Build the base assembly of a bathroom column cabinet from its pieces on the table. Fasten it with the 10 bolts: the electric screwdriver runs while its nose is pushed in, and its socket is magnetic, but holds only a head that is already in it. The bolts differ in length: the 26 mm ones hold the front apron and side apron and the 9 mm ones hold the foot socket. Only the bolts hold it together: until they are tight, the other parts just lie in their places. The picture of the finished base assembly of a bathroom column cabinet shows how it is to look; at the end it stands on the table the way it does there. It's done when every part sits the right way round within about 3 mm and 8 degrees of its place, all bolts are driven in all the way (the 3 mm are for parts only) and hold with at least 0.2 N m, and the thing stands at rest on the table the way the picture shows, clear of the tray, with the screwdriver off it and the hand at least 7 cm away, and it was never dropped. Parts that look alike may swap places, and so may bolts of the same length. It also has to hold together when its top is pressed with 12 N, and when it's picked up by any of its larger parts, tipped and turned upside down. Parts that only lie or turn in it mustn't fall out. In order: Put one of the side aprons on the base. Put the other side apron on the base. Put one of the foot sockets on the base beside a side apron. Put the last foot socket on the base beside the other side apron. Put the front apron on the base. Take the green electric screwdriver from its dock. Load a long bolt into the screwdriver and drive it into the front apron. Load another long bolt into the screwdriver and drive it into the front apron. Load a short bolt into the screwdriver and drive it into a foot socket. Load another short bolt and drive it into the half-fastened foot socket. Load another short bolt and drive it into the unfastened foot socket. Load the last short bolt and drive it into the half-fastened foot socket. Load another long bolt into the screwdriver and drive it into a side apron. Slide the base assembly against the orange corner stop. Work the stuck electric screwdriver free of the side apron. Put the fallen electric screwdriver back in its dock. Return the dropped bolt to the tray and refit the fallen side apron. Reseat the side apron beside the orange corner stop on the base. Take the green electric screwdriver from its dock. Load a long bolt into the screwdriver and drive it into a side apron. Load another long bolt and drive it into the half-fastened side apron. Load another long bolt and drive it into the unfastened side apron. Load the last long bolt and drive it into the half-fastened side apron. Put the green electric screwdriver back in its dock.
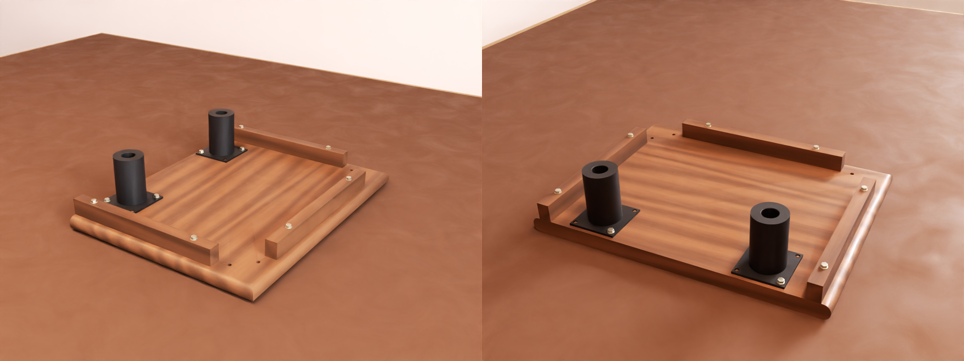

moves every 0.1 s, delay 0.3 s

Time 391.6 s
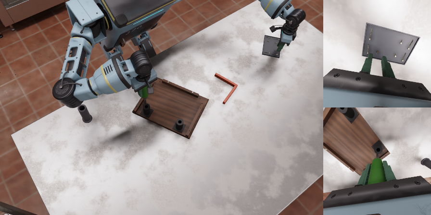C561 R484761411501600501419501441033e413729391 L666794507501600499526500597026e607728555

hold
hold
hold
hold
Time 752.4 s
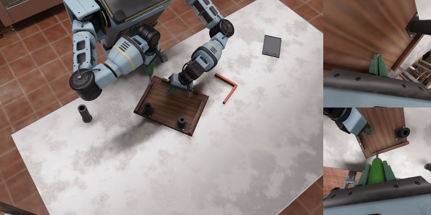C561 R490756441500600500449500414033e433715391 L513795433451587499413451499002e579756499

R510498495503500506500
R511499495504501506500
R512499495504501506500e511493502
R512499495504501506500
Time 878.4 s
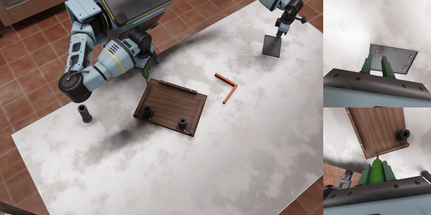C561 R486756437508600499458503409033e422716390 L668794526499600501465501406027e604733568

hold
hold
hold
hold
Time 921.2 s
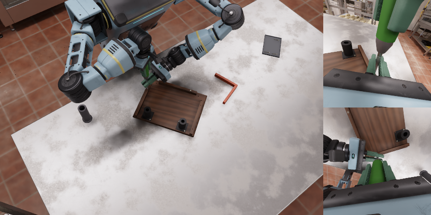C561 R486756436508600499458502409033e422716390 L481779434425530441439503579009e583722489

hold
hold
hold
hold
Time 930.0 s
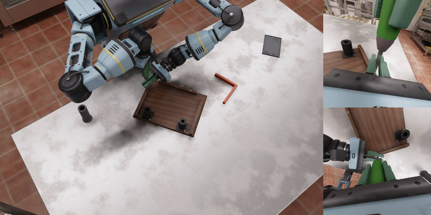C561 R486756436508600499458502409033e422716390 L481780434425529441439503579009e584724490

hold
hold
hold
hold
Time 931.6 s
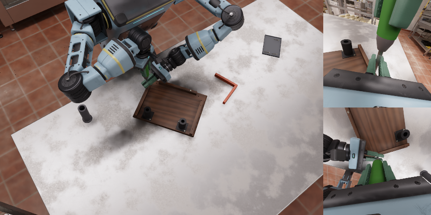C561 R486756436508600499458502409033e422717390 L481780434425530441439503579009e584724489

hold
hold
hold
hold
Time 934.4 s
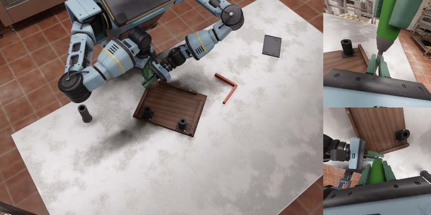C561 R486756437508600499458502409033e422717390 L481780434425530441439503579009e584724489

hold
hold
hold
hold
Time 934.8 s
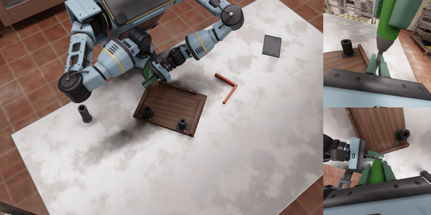C561 R486756437508600499458502409033e422717390 L481780434425530441439503579009e584724489

hold
hold
hold
hold
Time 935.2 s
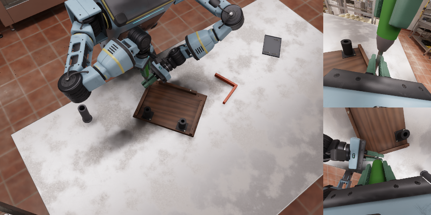C561 R486756437508600499458503409033e422717390 L481780434425530441439503579009e584723489

hold
hold
hold
hold
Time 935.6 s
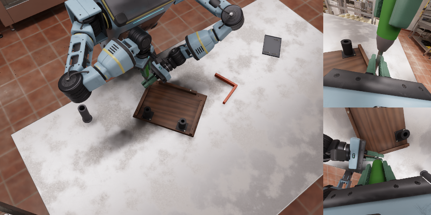C561 R486756437508600499458502409033e422717390 L481780434425530441439503579009e584724489

hold
hold
L500501501499500499527
R501498499
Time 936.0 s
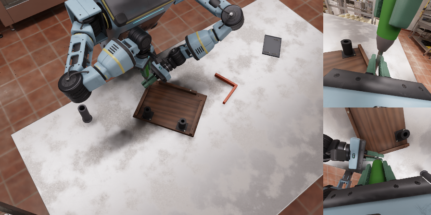C561 R486756436508600499458502409033e422717390 L481780434425530441439503579009e584724489

hold
R501499499 L504498502
L509497505
R501499500 L516495511
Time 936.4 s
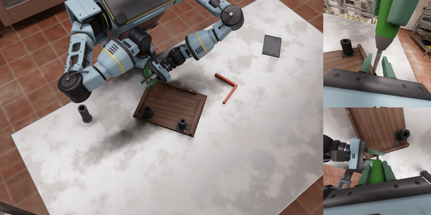C561 R486756436508600499458503409033e422717390 L480780434425530441439504579036e583724489

L522492516
L527491518500502498500
L529493516501505493500
L530497510503510484500
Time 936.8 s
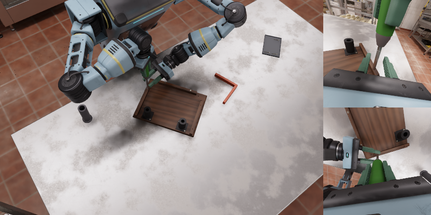C561 R486756436508600499458503409033e422717390 L487778439425530441439504579036e590722496

L529502504504515477503
L528505499505517473500
L526507496505518472496
L526506495505518472500
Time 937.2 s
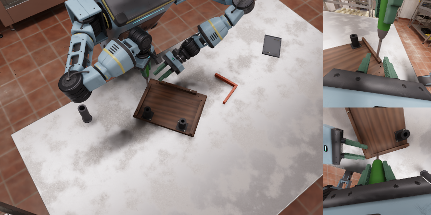C561 R486756436508600499458503409033e422717390 L500777444426548453453513587039e595708505

L527505495505518472497
L527504495505518471500
L526504494505518472500e473477482
L528504493505518472500e478490483
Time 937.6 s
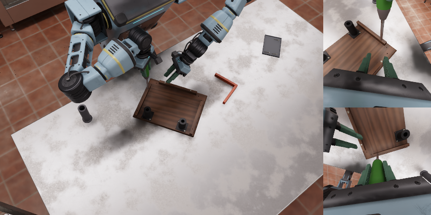C561 R486756436508600499458503409033e422717390 L512779443444579477486519597034e587691500

L529504493505517473500e484500484
L525503494504515476500e487504485
L520502495503512480500
L513502497502509485500
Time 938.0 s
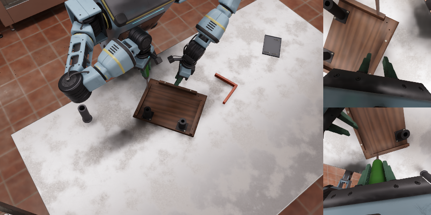C561 R486756436508600499458503409033e422717390 L525781440478597495520510598034e578685493

L507500498501506491500
hold
L501501500500500499500
hold
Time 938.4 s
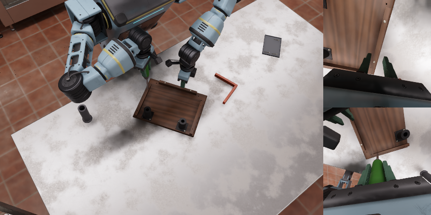C561 R486756436508600499458503409033e422717390 L531781438500600500535500594034e572684489

L500500500
hold
hold
hold
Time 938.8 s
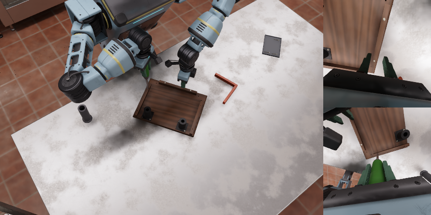C561 R486756436508600499458503409033e422717390 L531781438501600500535500594034e571684488

hold
hold
hold
hold
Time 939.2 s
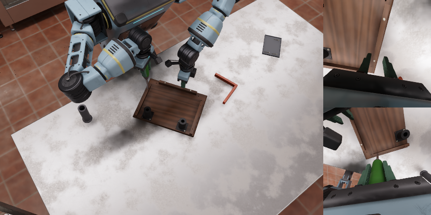C561 R486756436508600499458503409033e422717390 L531781438501600500535500594034e571684488

hold
hold
hold
hold
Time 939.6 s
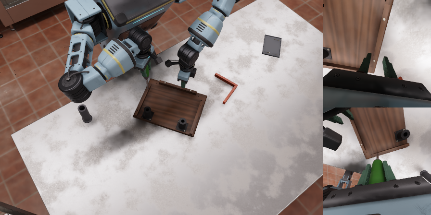C561 R486756436508600499458503409033e422717390 L531781438501600500535500594034e571684488

hold
hold
hold
hold
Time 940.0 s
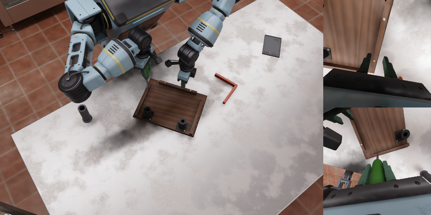C561 R486756436508600499458503409033e422717390 L531781438501600500535500594034e571684488

hold
hold
hold
hold
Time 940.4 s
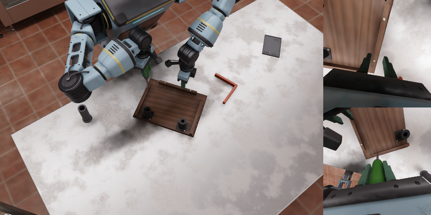C561 R486756436508600499458503409033e422717390 L531781438501600500535500594034e571684488

hold
hold
hold
hold
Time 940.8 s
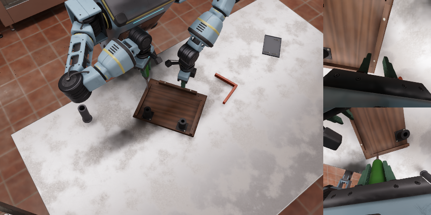C561 R486756436508600499458503409033e422717390 L531781438501600500535500594034e571684488

hold
hold
hold
hold
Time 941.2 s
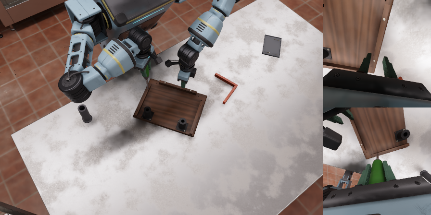C561 R486756436508600499458502409033e422717390 L531781438501600500535500594034e571684488

hold
hold
hold
hold
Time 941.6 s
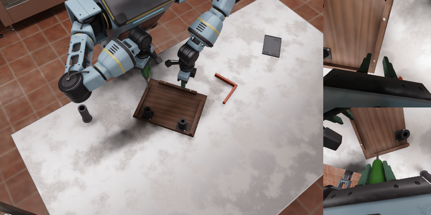C561 R486756436508600499458502409033e422717390 L531781438501600500535500594034e571684488

hold
hold
hold
hold
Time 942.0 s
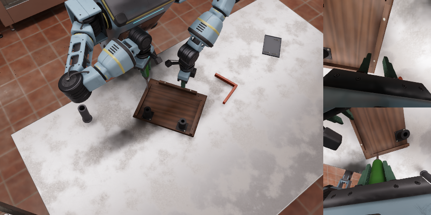C561 R486756436508600499458503409033e422717390 L531781438501600500535500594034e571684488

hold
hold
hold
hold
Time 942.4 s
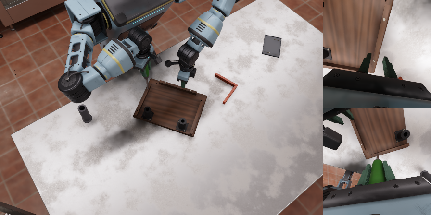C561 R486756436508600499458503409033e422717390 L531781438501600500535500594034e571684488

hold
hold
hold
hold
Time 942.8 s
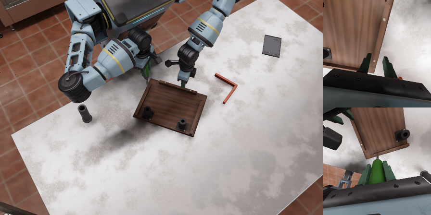C561 R486756436508600499458503409033e422717390 L531781438501600500535500594034e571684488

hold
L500504500
L499508499
L499514499
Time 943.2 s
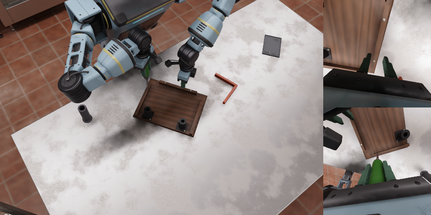C561 R486756436508600499458503409033e422717390 L531781438501600500535500594034e571684488

L499519500
L498520500
L497520500
L498517499
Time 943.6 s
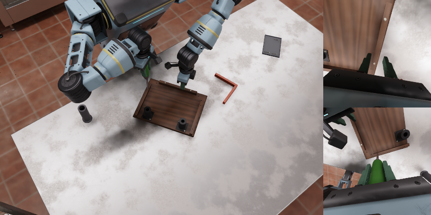C561 R486756436508600499458503409033e422717390 L531787438501600500535500594034e571687486

L499512499
L500506500
L500502500
hold
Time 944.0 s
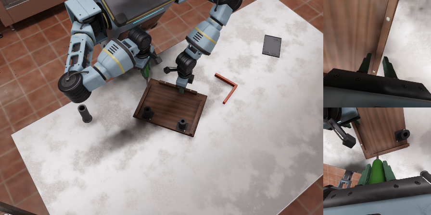C561 R486756436508600499458503409033e422717390 L530794438501600500535500594034e570692483

L500500500500499500466
L500500500
hold
hold
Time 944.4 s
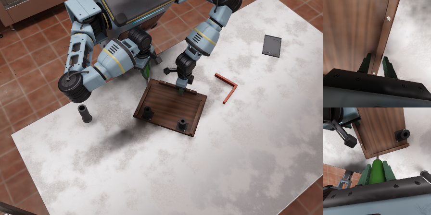C561 R486756436508600499458503409033e422717390 L530795438501600500534500594028e570692483

hold
hold
hold
hold
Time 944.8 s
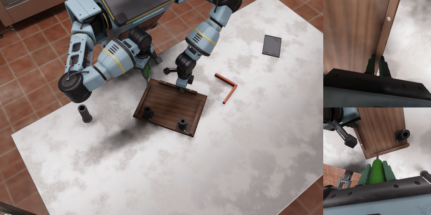C561 R486756436508600499458503409033e422717390 L530795438501600500534500594012e570692483

hold
hold
hold
hold
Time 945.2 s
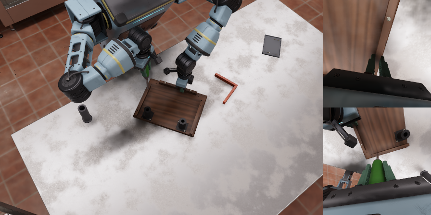C561 R486756436508600499458503409033e422717390 L530795438501600500534500594012e570692483

hold
hold
hold
hold
